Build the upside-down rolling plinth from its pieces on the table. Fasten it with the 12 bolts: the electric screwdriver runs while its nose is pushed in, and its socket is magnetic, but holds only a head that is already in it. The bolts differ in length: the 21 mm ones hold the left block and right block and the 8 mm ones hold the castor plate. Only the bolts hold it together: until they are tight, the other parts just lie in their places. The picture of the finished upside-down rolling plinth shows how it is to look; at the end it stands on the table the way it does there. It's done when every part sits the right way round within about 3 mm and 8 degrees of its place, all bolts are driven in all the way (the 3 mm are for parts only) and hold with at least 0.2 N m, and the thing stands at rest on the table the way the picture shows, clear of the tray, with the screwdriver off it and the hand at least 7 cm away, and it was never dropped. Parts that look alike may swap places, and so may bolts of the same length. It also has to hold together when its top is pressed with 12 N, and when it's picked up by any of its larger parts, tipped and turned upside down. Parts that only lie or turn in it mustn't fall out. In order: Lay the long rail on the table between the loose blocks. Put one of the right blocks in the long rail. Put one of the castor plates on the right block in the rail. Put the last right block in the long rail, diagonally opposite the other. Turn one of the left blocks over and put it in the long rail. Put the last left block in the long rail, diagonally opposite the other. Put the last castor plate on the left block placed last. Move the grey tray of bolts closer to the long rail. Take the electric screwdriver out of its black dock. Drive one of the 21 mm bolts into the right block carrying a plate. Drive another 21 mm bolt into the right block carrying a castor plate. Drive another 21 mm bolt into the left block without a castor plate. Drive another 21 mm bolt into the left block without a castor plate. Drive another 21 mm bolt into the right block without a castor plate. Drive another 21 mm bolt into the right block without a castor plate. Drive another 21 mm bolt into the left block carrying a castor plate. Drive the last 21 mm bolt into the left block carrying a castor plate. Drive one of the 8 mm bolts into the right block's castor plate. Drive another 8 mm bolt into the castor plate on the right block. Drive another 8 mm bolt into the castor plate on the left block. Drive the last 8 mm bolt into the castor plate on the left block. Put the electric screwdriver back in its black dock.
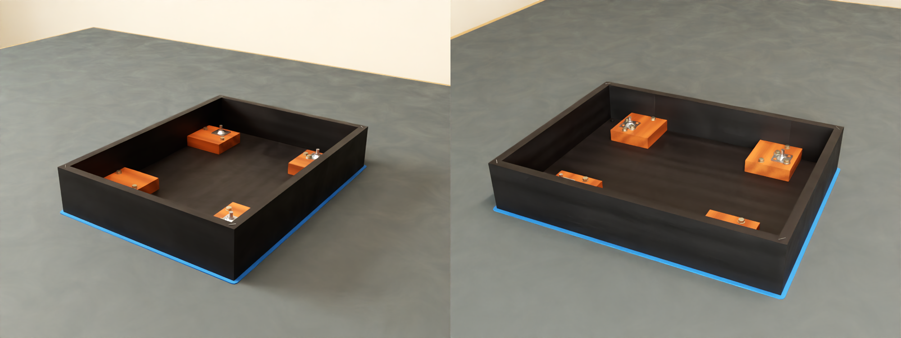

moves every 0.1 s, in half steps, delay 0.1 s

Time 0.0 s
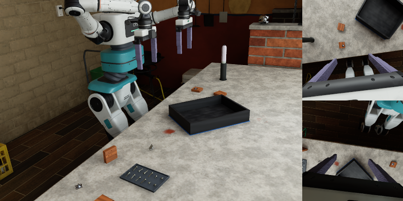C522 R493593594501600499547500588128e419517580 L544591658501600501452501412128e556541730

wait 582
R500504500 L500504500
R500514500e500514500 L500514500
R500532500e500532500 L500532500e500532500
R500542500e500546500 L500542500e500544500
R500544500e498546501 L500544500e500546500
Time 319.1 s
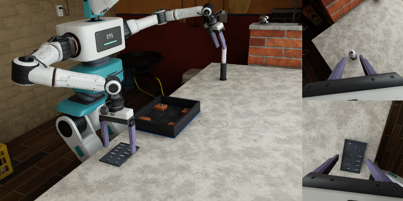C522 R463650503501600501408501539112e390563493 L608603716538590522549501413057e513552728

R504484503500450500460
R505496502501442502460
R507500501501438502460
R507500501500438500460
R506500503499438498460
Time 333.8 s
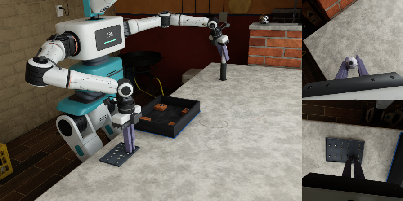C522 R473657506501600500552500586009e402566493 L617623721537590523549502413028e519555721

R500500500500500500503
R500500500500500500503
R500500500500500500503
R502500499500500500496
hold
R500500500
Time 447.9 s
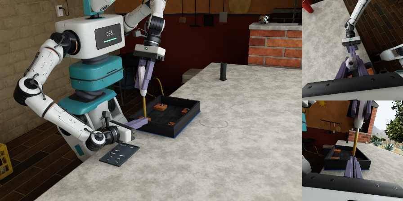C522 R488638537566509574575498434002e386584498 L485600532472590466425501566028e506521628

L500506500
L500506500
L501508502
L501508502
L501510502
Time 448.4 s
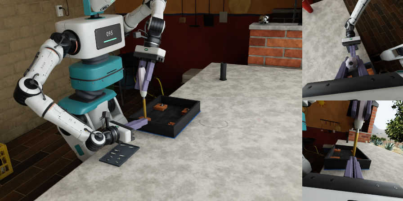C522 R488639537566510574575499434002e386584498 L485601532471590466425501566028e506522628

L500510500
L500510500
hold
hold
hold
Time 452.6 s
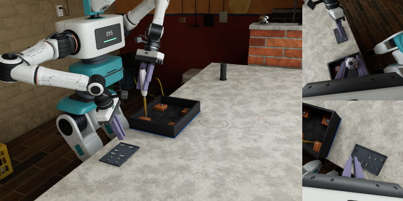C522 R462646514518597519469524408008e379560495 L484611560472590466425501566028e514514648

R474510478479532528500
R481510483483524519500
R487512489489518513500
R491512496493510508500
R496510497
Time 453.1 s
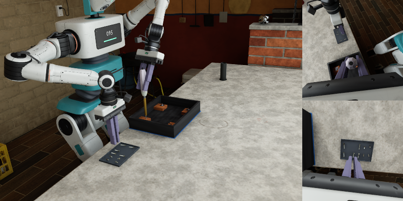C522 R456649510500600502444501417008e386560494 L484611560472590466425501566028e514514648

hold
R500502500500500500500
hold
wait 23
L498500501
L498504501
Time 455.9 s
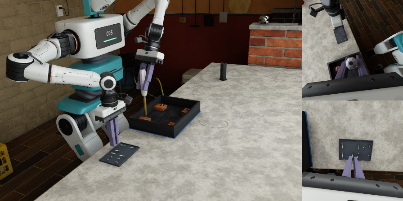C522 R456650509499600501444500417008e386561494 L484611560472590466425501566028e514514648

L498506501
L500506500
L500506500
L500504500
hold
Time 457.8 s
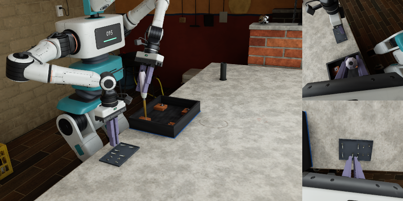C522 R456650509499600501444500417008e386561494 L484614560472590466425501566028e514515646

L500502500
L500502500
hold
hold
hold
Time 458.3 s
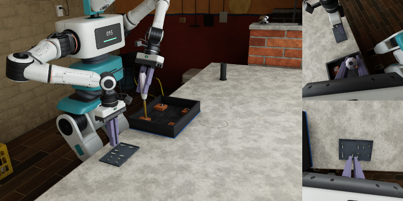C522 R456650509499600501444500417008e386561494 L484615561472590466425501566028e514515646

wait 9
R501502502 L500502500
R503508501 L500504500
R503514498 L500508500
R503520498 L500510500
R502524499 L500510500
R501522497 L500508500
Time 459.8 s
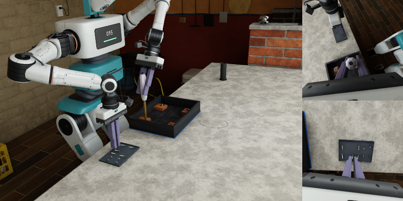C522 R457654509499600501444500417008e388562493 L484617560472590466425501566028e514516645

R501514497 L500512500
R500510500500500500503 L501512502
R500506500500500500503 L501510502
R502502499500500500503 L500510500
R502500499500500500503 L500510500
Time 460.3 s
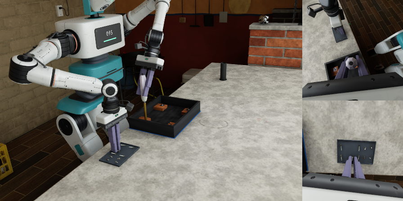C522 R457657509499600501444500417008e389563493 L484617560472590466425501566028e514516645

R502500499500500500503
R500500500500500500496 L500510500
hold
L498512501
hold
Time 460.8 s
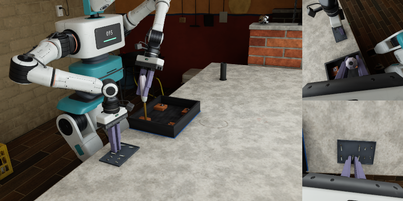C522 R457657509499600501444500417011e389563493 L484618560472590466425501566028e514516644

R502500499
L499510498
R503500496
R504500495
R503502498
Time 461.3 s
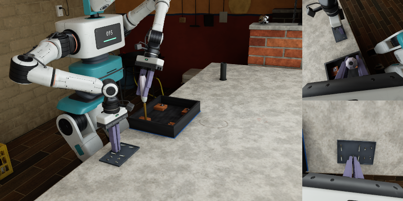C522 R457657509499600501444500417005e389563493 L484618560472590467425501566028e514516644

R500506500500500500495 L500510500
hold
hold
hold
L498510501
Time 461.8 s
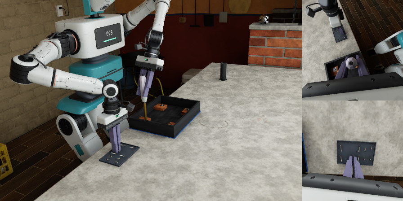C522 R457657509499600501444500417002e389563493 L484618560472590467425501566028e514517644

hold
hold
hold
hold
hold
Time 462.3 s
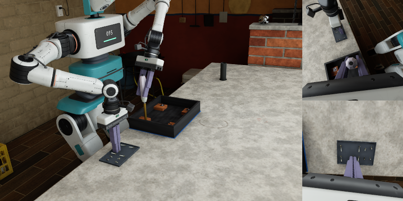C522 R457657509499600501444500417002e389563493 L484618560472590466425501566028e514516644

hold
hold
L500510500
R500500500
R500496500
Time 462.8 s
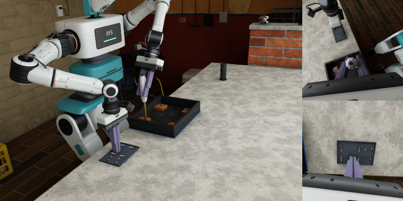C522 R457657509499600501444500417002e389563493 L484618560472590466425501566028e514517644

R503488501502500499500
R505480502503498496500 L501510502
R506476503504494495500
R508476507508488493500 L499510503
R512480514513482486500
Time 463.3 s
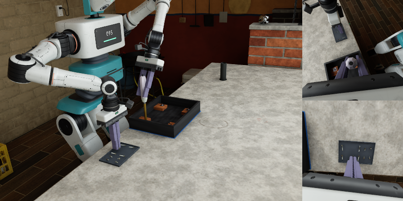C522 R458653509502600503447504415002e386562494 L484618561472590466425501566028e515517645

R516484516517476481500 L498510501
R520490519519472478500
R525494520521468472500
R525494520520468470500 L498510501
R525492520519470469500 L497510499
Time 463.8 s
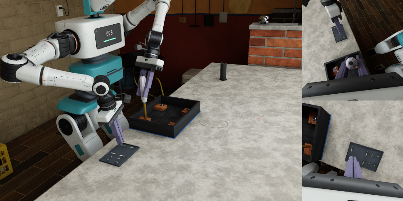C522 R463649514519595523474527408002e378562495 L484619561472590466425501566028e514517644

R526492522518470467500
R525492520514470464500 L498510501
R524490523513470463500
R523490521513472463500
R523490521511474462500
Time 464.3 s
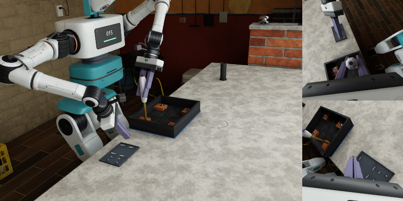C522 R470647521539580545512544411002e375564496 L484619560472590466425501566028e514516644

R522488522510476460500 L500510500
R522488522509476458500
R521490520509478458500
R522490519508480457500 L498510501
R522490519507482455500e517520497 L498512501
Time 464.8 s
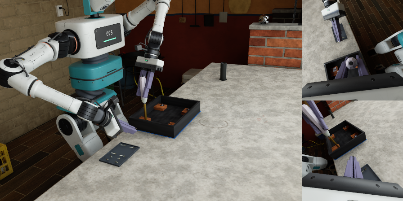C522 R476644526554557561547539421002e376568496 L484619560472590466425501566028e514517644

R522488519506484453500
R522486519504486454500
R520488519504488454500 L500510500
R520486519504490454500
R520488519504494459500 L498512501
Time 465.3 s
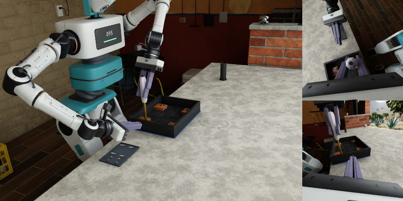C522 R483640532564528572570517431002e381577497 L484619560472590466424501565028e514517644

R520490519504496466500
R517494518501496474500
R515498514499498482500
R513500511500500491500
R508502509501500497500
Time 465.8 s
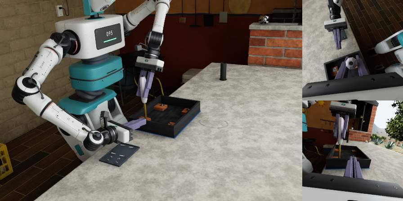C522 R487638536566509574575498434002e386584498 L484619560472590466425501566028e514517644

R505502504
hold
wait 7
L498510501
L498506501
L498496501
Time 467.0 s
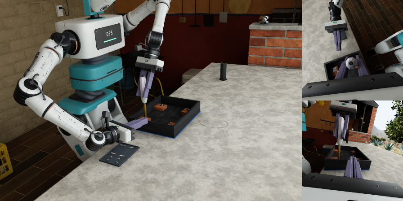C522 R488638537566509574575498433002e386584498 L484619560472590466425501566028e514517644

L501482502
L500464500
L498438497
L497426495
L499424489
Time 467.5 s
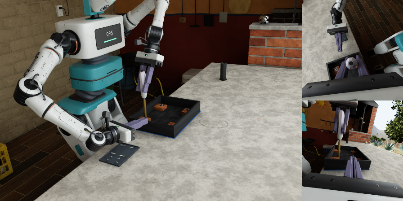C522 R488638537566509574575498433002e386584498 L484609560472590466425501566028e512512648

L501438477
L501456461
L498474439
L497486421
L498496416
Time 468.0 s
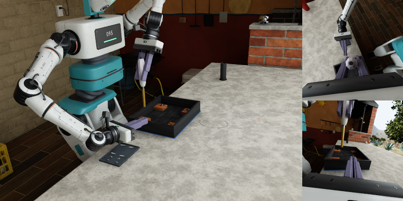C522 R488638537566509574575499433002e386584498 L483596549471590467425501566028e508513640

L499498420
L501502437
L503506457
L503508477
L502506492
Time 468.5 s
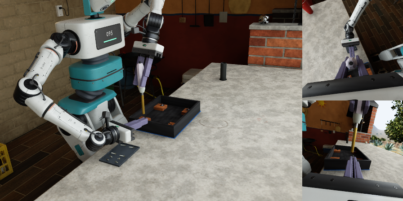C522 R488638537566509574575499433002e386584498 L484597532471590466425501566028e504520627

hold
hold
hold
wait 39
L501500502
L502502503
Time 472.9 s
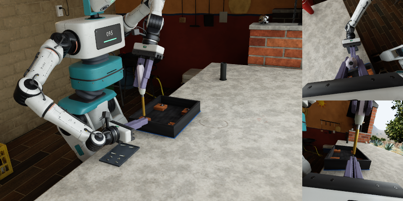C522 R488638537566509574575499433002e386584498 L484598531472590466425501566028e504521627

L505504504
L503506505
L503506505
L502504503
L503502501
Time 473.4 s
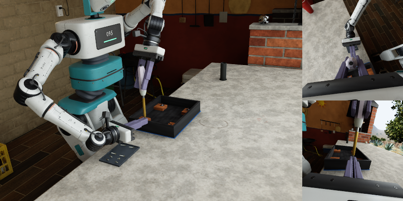C522 R488638537566509574575499433002e386584498 L485600532472590466425501566028e505521628

hold
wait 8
L499498503
L499500503
hold
L501504502
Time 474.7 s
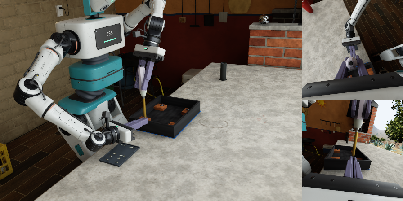C522 R488638537566509574575499433002e386584498 L485600533472590466425501566028e505521628

L500506500
R500498500 L500506500
L502508499
L500510500
L498512501
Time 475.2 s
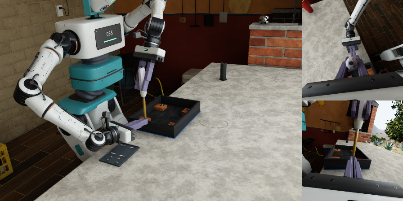C522 R488639537566510574574499433002e386584498 L485601533471590466425501566028e506522628

L498512501
L498512501
hold
hold
L501506502
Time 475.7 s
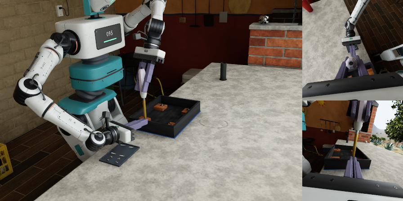C522 R488639537567510574574499433002e386584498 L485602532472590466425501566028e505522628

L501504502
L501502502
L498498501
hold
L498502501
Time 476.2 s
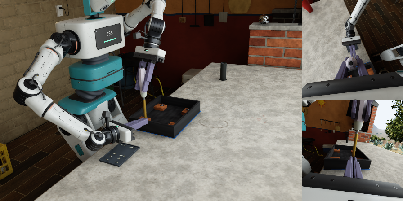C522 R488638537566510574575498433001e386584498 L485601533472590466425501566028e505522628

hold
hold
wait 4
R500498500502500499514
R500498500502500499508
hold
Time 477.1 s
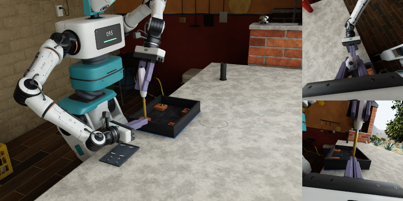C522 R488638537566509574575499433011e386584498 L485601533472590466425501566028e505521628

hold
hold
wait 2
R497498499 L501500502
R495498496500500500500 L503498505
R491498489498500505500 L504498519
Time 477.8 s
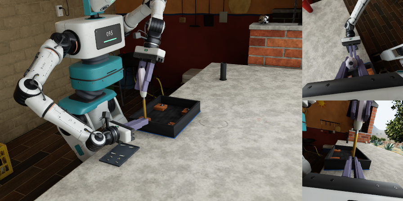C522 R488638537566509574575499433008e386584498 L485601533471590466425501566028e506521628

R487500482498502513500 L501498534
R482506476498504524500 L494498559
R478512473496504534500 L488494576
R479512471495508544500 L482496590
R480514468493510552500 L477500598
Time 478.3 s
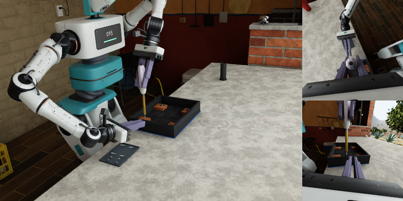C522 R484640531565525572571513431008e381576496 L483601548472589465425502566028e510512642

R479514466492514555500 L478508591
R477512467492518555500 L482516579
R476512465489522554500 L486524556
R478512464489524554500 L487528535
R478512464488526553500 L494530517
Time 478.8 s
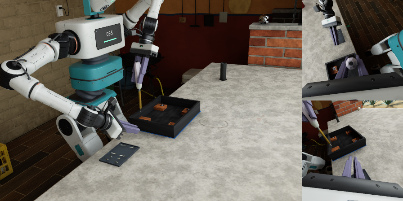C522 R477643522553562558545538419008e376566496 L478606568472589465425502566028e511507654

R477512463487528551500e507476496 L498526505
R475510464485532550500 L499518503
R475510464483534547500 L500508500
R473510460479536544500 L502502499
R475508459478536542500
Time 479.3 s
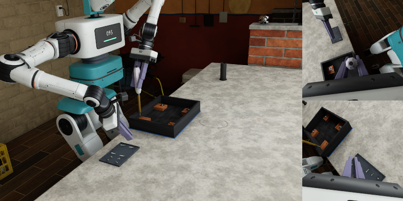C522 R470646512531588535501536407008e379561495 L477611570472590466425501566028e511508652

R476506461477538541500
R477504463477538536500
R477506467477532529500
R480510472480528525500
R486510480485520518500e530492497
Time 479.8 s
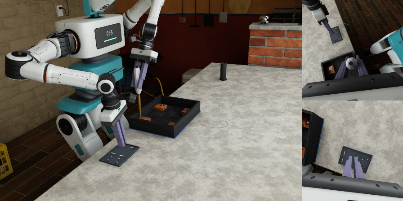C522 R464647502507599508461510408008e388559493 L478611570472590466425501566028e511508652

R492510486490514510500 Le501502502
R493510492494508506500e513498499
R496508497 Le499504503
Re504496500
Le499504503
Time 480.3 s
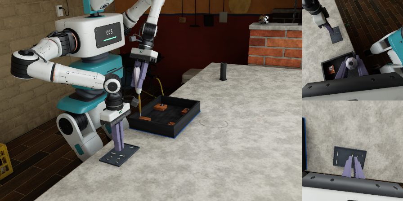C522 R462650499499600501452500412008e391559493 L478611570472590466425501566028e511508652

R503498501
hold
hold
hold
hold
hold
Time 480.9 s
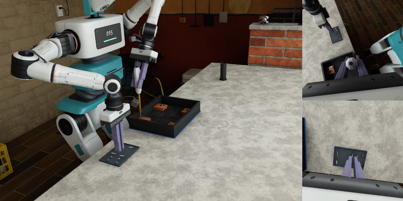C522 R462650499500600501453500412008e391559493 L478611570472590466425501566028e511508652

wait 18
L498500501
L498502501
L498504501
L501506502
L501506502
L499502503
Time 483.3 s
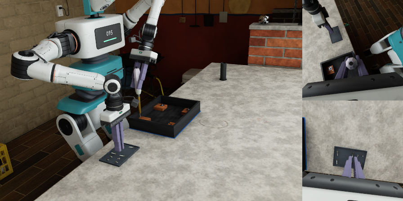C522 R462650499500600501453500412008e391559493 L477612570472590466425501566028e511508652

hold
hold
hold
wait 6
L500500500
L500504500
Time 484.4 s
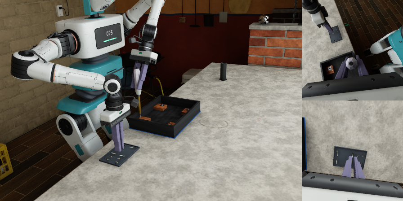C522 R462650499500600501453500412008e391559493 L477613570472590466425501566028e511508652

L500506500
L500506500
L500504500
L501504502
L501504502
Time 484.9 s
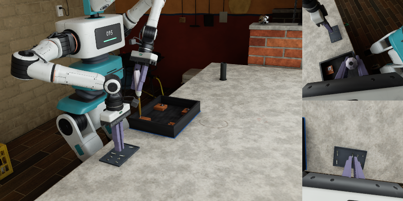C522 R462650499500600501453500412008e391559493 L477614570472590466425501566028e512509651

hold
hold
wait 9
R500502500
R502506499 L500502500
R502512499 L499506498
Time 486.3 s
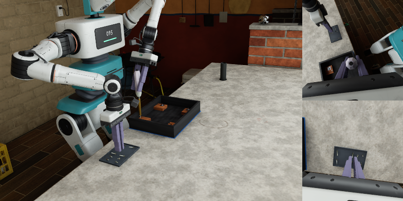C522 R462650499500600501453500412008e391559493 L477615570472590466425501566028e512509651

R503520501 L502510499
R504524500 L503512501
R503520498 L503510501
R502516499e509498500 L501510502
R500512500 L500510500
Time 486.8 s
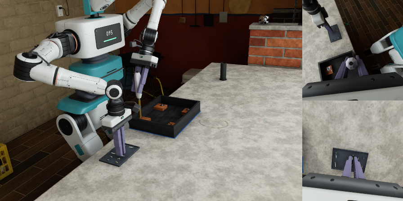C522 R463656499499600501453500412008e394560493 L478617570471590466425501566028e512510649

R500508500500500500503 L500510500
R497504499500500500503 L500510500
R499500498500500500503
R500500500500500500503
R500500500500500500496
